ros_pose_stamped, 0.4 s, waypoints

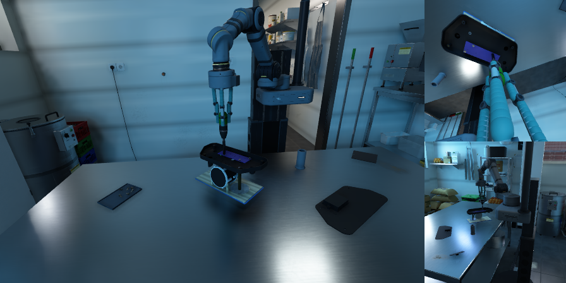R 477 -367 277, -4 1 -100, 37 -93 -2, 35. Base. Camera 1288 -438 512, -93 2 -37, 5 100 -5
pose: {position: {x: 0.4768, y: -0.3672, z: 0.2768}, orientation: {x: -0.982, y: -0.190, z: 0.019, w: 0.009}}
gripper: {position: 0.0354}
base: {forward: 0.0000, left: 0.0000, turn_left: 0.000}

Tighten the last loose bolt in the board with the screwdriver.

pose: {position: {x: 0.4768, y: -0.3649, z: 0.2758}, orientation: {x: -0.982, y: -0.190, z: 0.019, w: 0.009}}
gripper: {position: 0.0000}
base: {forward: 0.0000, left: -0.0001, turn_left: 0.000}
